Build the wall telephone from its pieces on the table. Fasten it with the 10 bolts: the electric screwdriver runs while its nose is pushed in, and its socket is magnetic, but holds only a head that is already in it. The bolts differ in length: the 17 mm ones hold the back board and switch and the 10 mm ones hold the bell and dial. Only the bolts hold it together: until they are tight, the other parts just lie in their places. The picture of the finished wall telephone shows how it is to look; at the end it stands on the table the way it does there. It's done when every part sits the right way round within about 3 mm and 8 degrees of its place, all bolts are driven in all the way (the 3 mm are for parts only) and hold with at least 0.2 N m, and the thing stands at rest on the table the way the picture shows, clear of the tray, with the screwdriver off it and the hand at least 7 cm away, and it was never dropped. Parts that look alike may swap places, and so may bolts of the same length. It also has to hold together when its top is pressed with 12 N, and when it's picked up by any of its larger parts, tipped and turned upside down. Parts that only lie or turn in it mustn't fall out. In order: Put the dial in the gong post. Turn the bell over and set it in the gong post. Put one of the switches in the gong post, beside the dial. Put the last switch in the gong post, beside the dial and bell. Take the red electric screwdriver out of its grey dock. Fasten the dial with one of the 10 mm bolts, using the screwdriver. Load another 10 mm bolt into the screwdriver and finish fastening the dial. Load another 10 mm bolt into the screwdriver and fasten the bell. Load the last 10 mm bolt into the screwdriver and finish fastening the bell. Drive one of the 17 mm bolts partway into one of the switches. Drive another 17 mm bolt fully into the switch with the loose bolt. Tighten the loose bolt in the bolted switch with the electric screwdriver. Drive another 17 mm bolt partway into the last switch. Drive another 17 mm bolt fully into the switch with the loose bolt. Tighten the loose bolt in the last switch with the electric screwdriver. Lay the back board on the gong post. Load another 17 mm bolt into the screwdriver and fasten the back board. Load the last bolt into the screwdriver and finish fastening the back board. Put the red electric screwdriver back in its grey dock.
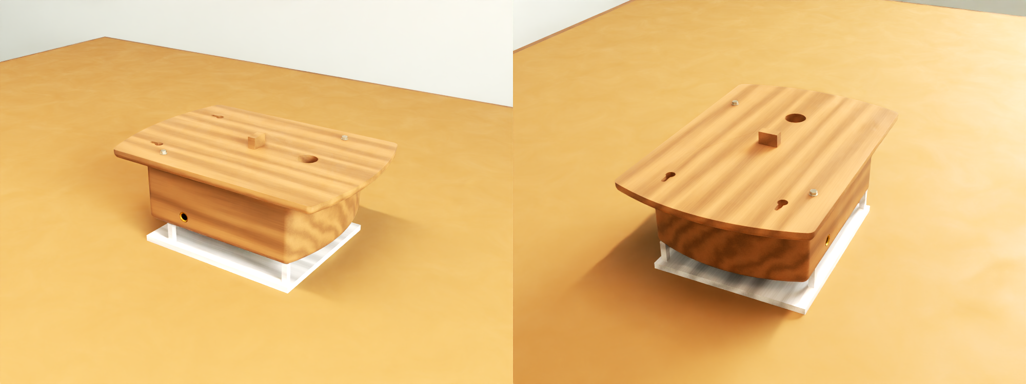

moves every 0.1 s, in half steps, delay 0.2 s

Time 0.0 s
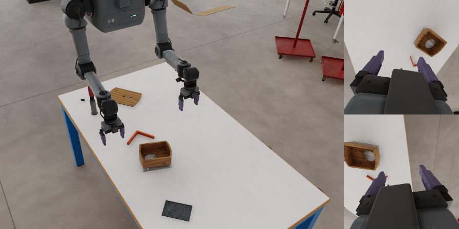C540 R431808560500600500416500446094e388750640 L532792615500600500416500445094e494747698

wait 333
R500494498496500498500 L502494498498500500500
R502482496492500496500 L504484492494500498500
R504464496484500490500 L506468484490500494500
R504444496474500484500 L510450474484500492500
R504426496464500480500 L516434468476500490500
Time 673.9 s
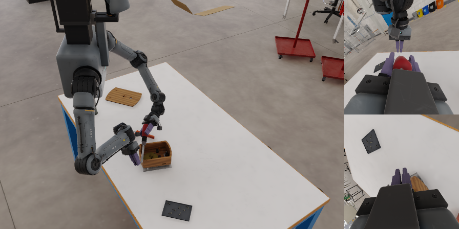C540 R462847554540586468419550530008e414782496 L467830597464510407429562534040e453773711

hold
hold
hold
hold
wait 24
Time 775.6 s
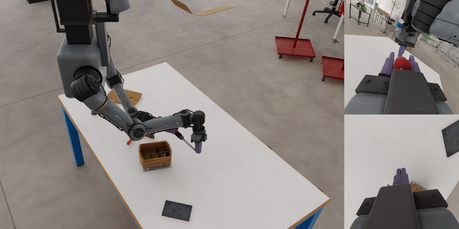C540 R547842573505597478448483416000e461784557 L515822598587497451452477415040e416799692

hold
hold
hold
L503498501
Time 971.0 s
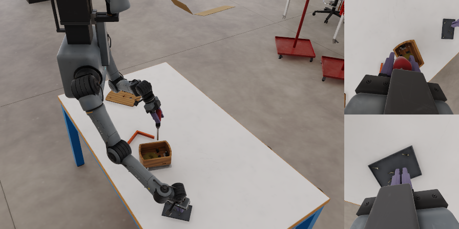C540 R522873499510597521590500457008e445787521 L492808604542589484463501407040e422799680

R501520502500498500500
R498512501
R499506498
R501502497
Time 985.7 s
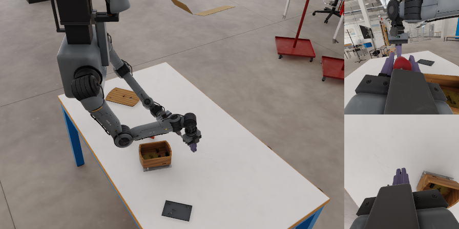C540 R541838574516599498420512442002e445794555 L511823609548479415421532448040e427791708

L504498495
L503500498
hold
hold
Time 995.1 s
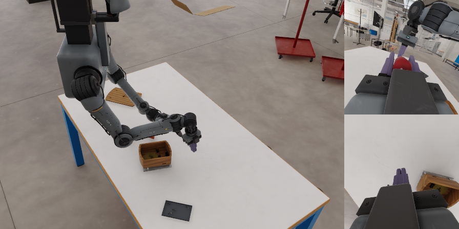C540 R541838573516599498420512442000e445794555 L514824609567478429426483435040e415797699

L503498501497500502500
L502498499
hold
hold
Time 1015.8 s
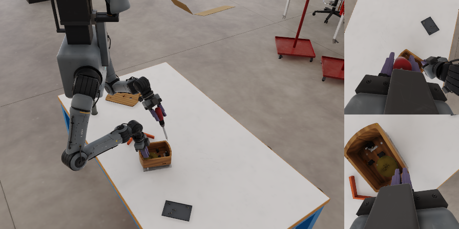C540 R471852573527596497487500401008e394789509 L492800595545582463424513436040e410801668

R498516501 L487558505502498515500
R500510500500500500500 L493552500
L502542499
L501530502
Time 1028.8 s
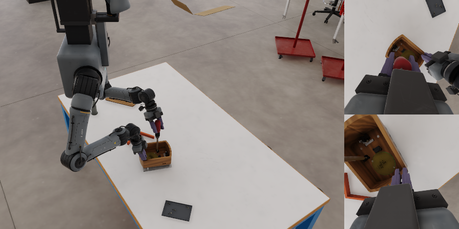C540 R470856573527596497488501401008e393789510 L490823597531589466425501434040e402801664

L501506502
hold
L498506501
hold
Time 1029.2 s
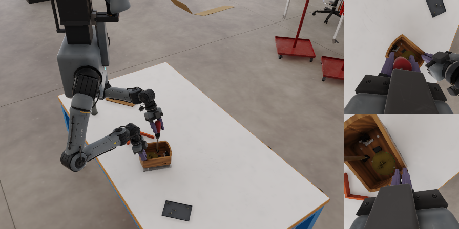C540 R470856573527596497488501401008e393789510 L490823597531589466425501434040e401801663

L498504501
hold
hold
hold
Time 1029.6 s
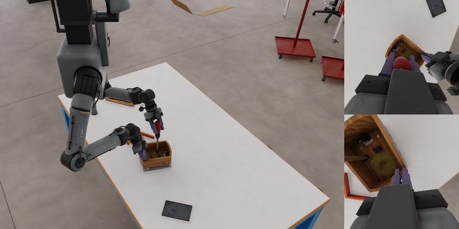C540 R470856573527596497488501401008e393789510 L490823597531589466425501434040e401801664

hold
hold
hold
hold
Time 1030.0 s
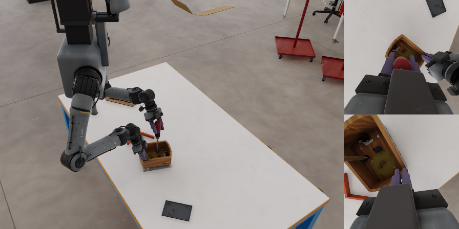C540 R470856573527596497488501401008e393790510 L490823597531589466425501434040e401801664

hold
hold
hold
hold
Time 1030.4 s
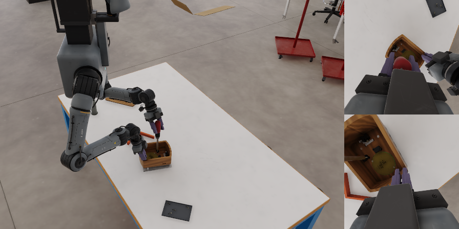C540 R470856573527596497488501401008e393790510 L490823597531589466425501434040e401801664

hold
hold
hold
hold
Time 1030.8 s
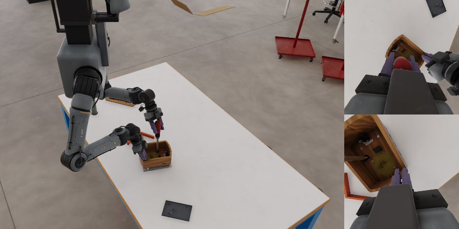C540 R470856573527596497488501401008e393790510 L490823597531589466425501434040e401801664

hold
hold
hold
hold
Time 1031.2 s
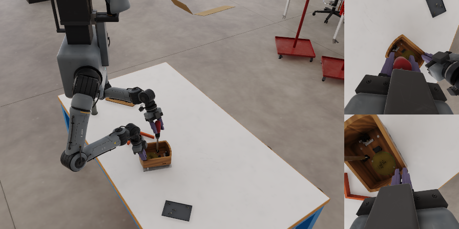C540 R470856573527596497488501401008e393790510 L490823597531589466425501434040e401801664

hold
hold
hold
hold
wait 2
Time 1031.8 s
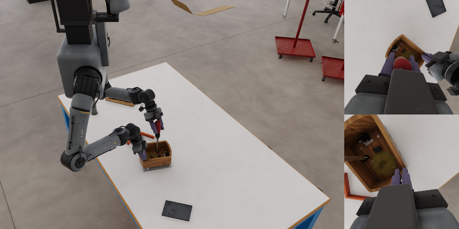C540 R470856573527596497488501401008e393790510 L490823597531589466425501434040e401801663

hold
hold
hold
hold
hold
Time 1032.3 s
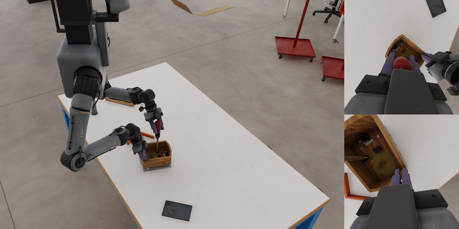C540 R470856573527596497488501401008e393790510 L490823597531589466425501434040e401801663

hold
hold
hold
hold
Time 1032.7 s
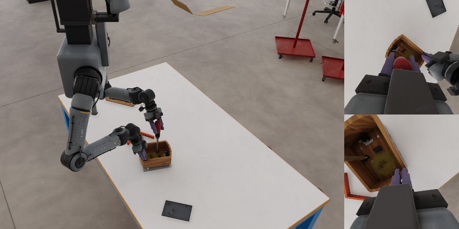C540 R470856573527596497488501401008e393790510 L490823597531589466425501434040e401801663

hold
hold
hold
hold
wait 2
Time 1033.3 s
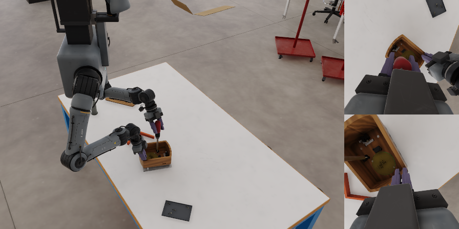C540 R470856573527596497488501401008e393790510 L490823597531589466425501434040e401801664

hold
hold
hold
hold
hold
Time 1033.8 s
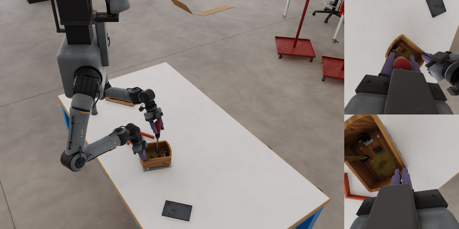C540 R470856573527596497488501401008e393790510 L490823597531589466425501434040e401801664

hold
hold
hold
hold
hold
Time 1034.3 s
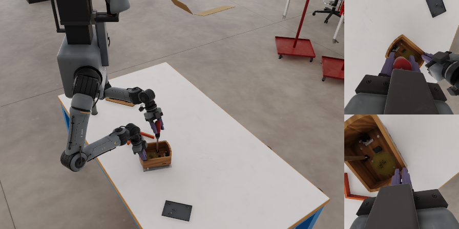C540 R470856573527596497488501401008e393790510 L490823597531589466425501434040e401801664

hold
hold
hold
hold
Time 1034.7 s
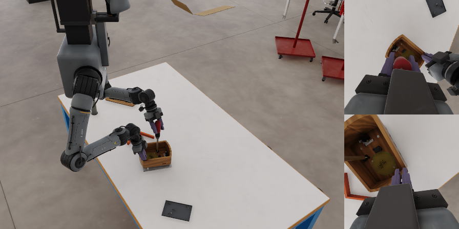C540 R470856573527596497488501401008e393790510 L490823597531589466425501434040e401801664

hold
hold
hold
hold
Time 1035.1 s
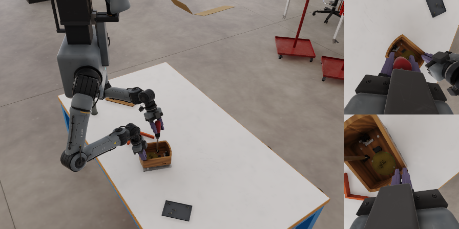C540 R470856573527596497488501401008e393790510 L490823597531589466425501434040e401801663

hold
hold
hold
hold
L498500501
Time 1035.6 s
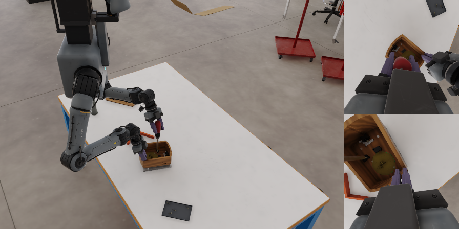C540 R470856573527596497488501401008e393790510 L490823597531589466425501434040e401801664

L498496501
L499496503
L499496503
L500498500
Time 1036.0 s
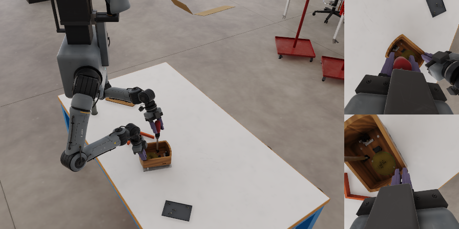C540 R470856573527596497488501401008e393790510 L490823597531589466425501434040e401801664

L501500497
L503500501
L503498505
L499498503
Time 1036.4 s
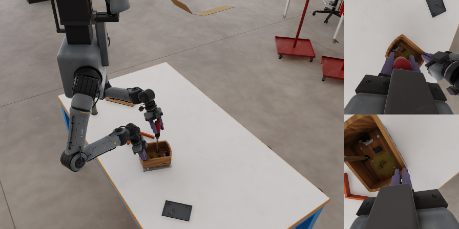C540 R470856573527596497488501401008e393789510 L490823597531589466425501434040e402801663

L496498498
L500498496
L504498500
L502500503
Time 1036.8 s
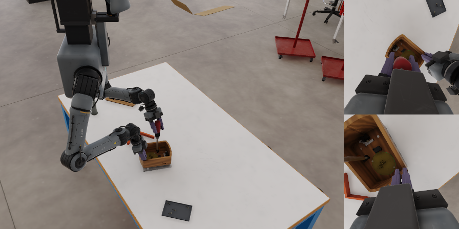C540 R470856573527596497488501401008e393789510 L490823597531589466425501434040e402801664

L496502505
L496500500
L500500496
L503500498
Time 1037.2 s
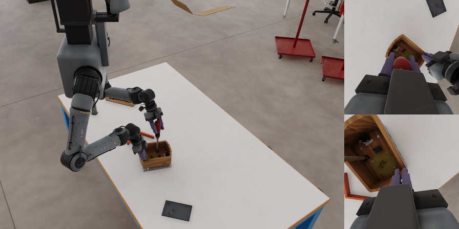C540 R470856573527596497488501401008e393789510 L490823597531589466425501434040e401801664

L503500505
L500500504
L495502499
L499502498
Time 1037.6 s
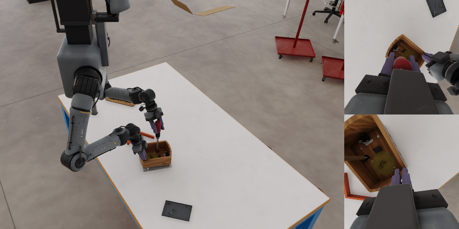C540 R470856573527596497488501401008e393789510 L491823597531589466425501434040e401801663

L504502500
L501502502
L495502503
hold
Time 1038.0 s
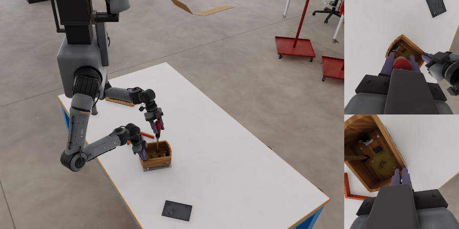C540 R470856573527596497488501401008e393789510 L491823597531589466425501434040e402801663

L499506498
L501506497
hold
hold
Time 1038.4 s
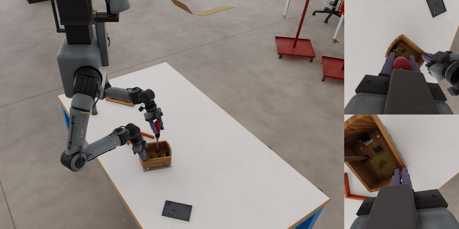C540 R470856573527596497488501401008e393789510 L490823597531589466425502434040e402801664

hold
hold
hold
hold
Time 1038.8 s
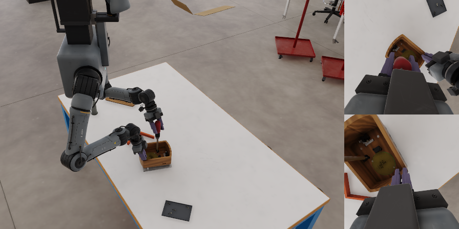C540 R470856573527596497488501401008e393789510 L490823597531589466425502434040e402801664

hold
hold
hold
hold
hold
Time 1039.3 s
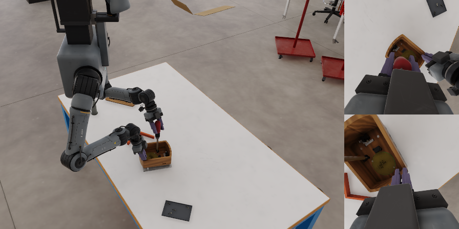C540 R470856573527596497488501401008e393789510 L490823597531589466425502434040e402801664

hold
hold
hold
hold
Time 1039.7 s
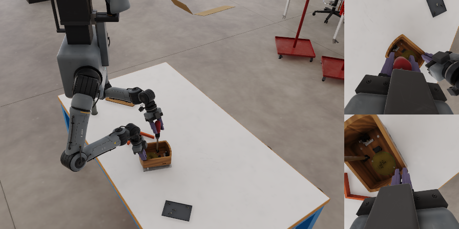C540 R470856573527596497488501401008e393789510 L490823597531589466425502434040e402801664

hold
hold
hold
hold
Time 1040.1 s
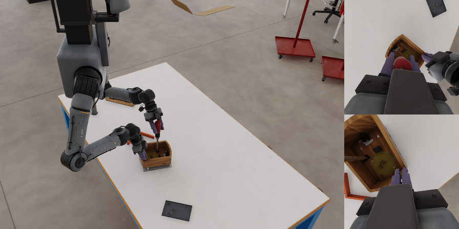C540 R470856573527596497488501401008e393789510 L490823597531589466425501434040e402801664

hold
hold
hold
hold
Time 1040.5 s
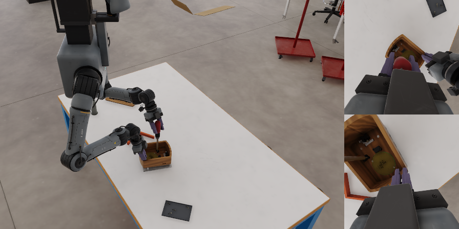C540 R470856573527596497488501401008e393790510 L490823597531589466425501434040e402801664

hold
hold
hold
hold
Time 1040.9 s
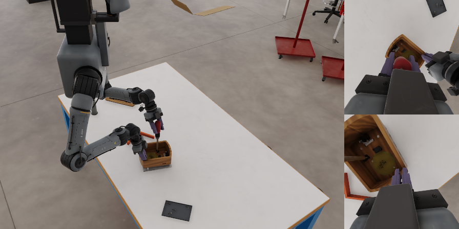C540 R470856573527596497488501401008e393790510 L490823597531589466425501434040e402801664

hold
hold
hold
hold
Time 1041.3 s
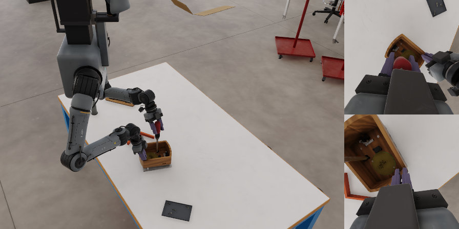C540 R470856573527596497488501401008e393790510 L490824597531589466425501434040e401801664

hold
hold
hold
hold
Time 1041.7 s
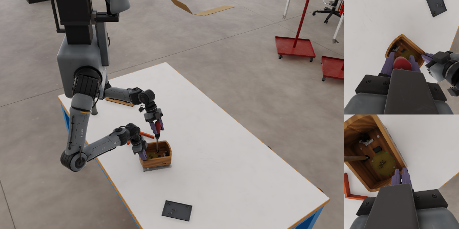C540 R470856573527596497488501401008e393789510 L490824597531589466425501434040e401801664

hold
hold
hold
hold
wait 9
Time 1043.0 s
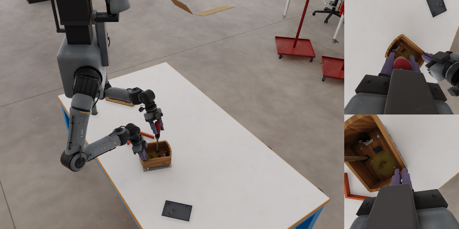C540 R470856573527596497488501401008e393789510 L490824597531589466425501434040e401801664

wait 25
L500496500
L500492500
L500490500
L498494501
hold
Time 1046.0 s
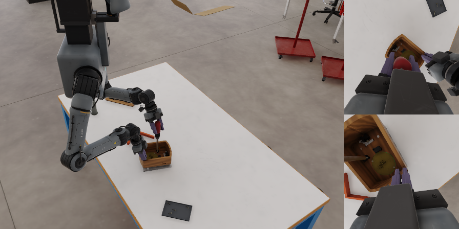C540 R470856573527596497488501401008e393789510 L490823596531589466425501434040e402801664

L501498502
L504498502
L500498504
hold
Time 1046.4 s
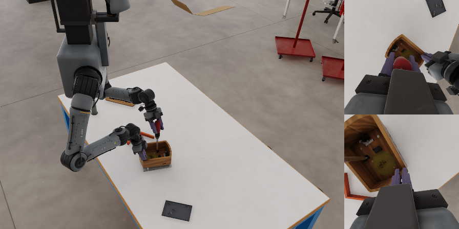C540 R470856573527596497488501401008e393789510 L490823597531589466425501434040e402801663

L497500499
L500500496
L503500501
L503498505
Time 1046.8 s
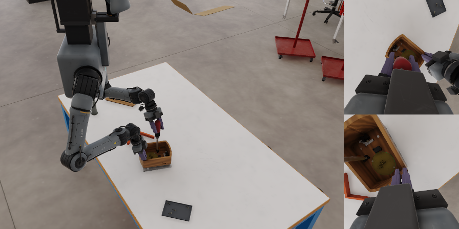C540 R470856573527596497488501401008e393789510 L490823597531589466425501434040e402801664

L498498501
L496500498
L502500499
hold
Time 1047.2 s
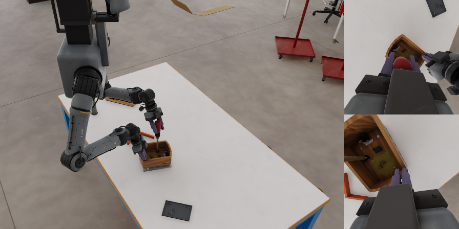C540 R470856573527596497488501401008e393789510 L490823597531589466425501434040e401801664

L500498504
L496500505
L497500499
L501500497
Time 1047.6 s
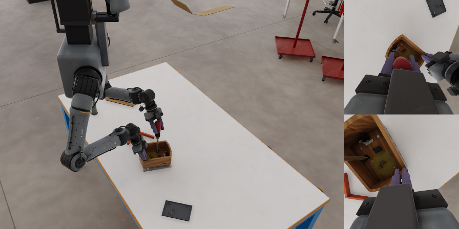C540 R470856573527596497488501401008e393789510 L490823597531589466425501434040e401801663

L504500502
hold
L497500502
L496500500
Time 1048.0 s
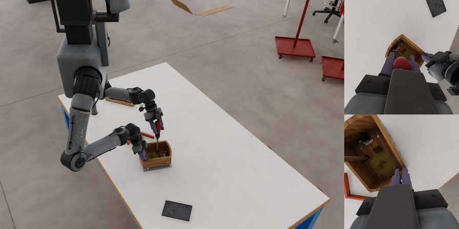C540 R470856573527596497488501401008e393789510 L491823597531589466425501434040e401801663

hold
L502502499
hold
hold
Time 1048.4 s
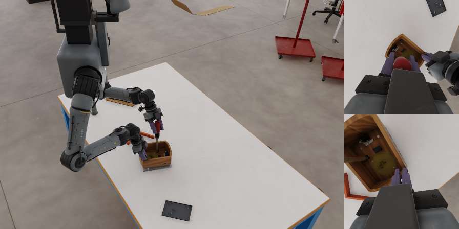C540 R470856573527596497488501401008e393789510 L490824597531589466425501434040e401801664

L501498502
hold
hold
hold
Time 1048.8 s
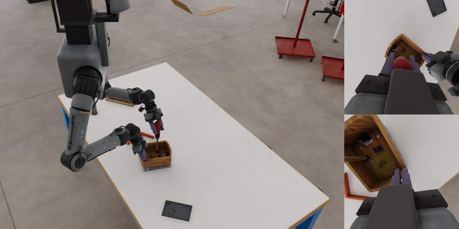C540 R470856573527596497488501401008e393789510 L490824597531589466425501434040e401801663

hold
hold
hold
hold
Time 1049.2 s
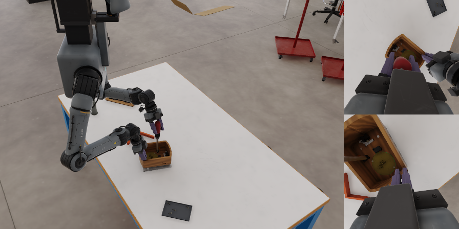C540 R470856573527596497488501401008e393789510 L490824597531589466425501434040e401801663

hold
hold
hold
hold
